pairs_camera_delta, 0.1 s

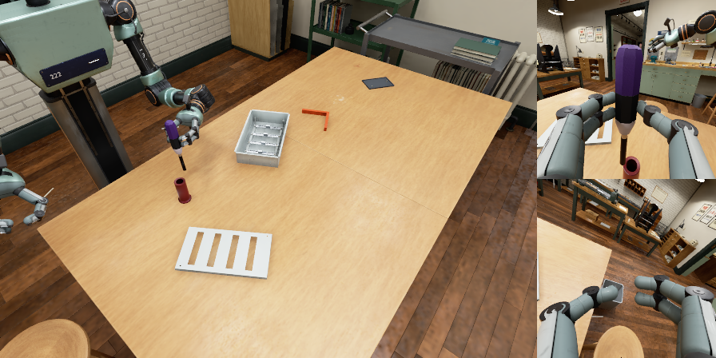R -501 97 622, 61 76 -23, -53 17 -83, 20, tips 0 -19 129, 12 18 131, -12 18 131. L -290 -125 975, -21 74 -64, -98 -13 17, 24, tips 0 21 145, 12 -21 147, -12 -21 146. Base. Camera 877, -1 -69 -72

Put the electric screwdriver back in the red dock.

R: position x=+0 y=+0 z=+0 rotation rx=+0.1 ry=+0.0 rz=+0.0 thumb thumb_x=+0 thumb_y=+1 thumb_z=+0 index index_x=+0 index_y=+0 index_z=+0 middle middle_x=+0 middle_y=+0 middle_z=+0 | L: position x=-16 y=+13 z=-1 rotation rx=-0.4 ry=+2.7 rz=+4.3 grip=-15 thumb thumb_x=+0 thumb_y=-24 thumb_z=-10 index index_x=+0 index_y=+20 index_z=-8 middle middle_x=+0 middle_y=+18 middle_z=-7 | base forward=+0 left=+0 turn_left=+0.0
